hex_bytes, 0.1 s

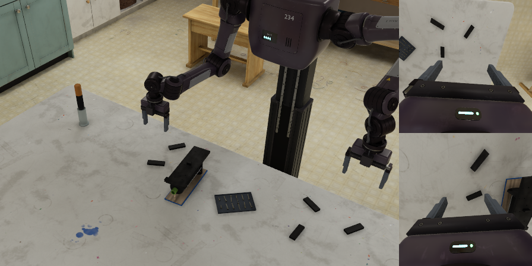R -169 1176 1588, -2 100 0, 88 2 -47, 90. L 537 1021 1110, -1 100 1, 82 1 -57, 110. Base. Camera 1332, 1 61 79, 100 -1 0

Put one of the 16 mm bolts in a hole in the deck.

7FA7EF80A8008008002E17F67EC7FA8008008000008246EB783
